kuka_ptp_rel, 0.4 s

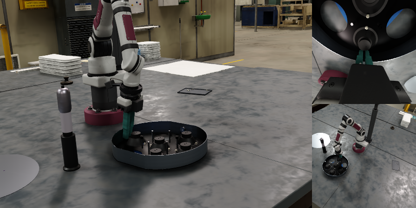R joints 17 37 120 -16 42 -35, 273 -98 31, -22 1 -97, 20 -98 -5, 6. Camera 1169 -741 435, -73 63 -27, 66 75 -5

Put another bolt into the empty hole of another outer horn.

PTP_REL {A1 1.29, A2 -7.59, A3 8.94, A4 5.49, A5 -12.01, A6 0.09}
GRIP(3.6)
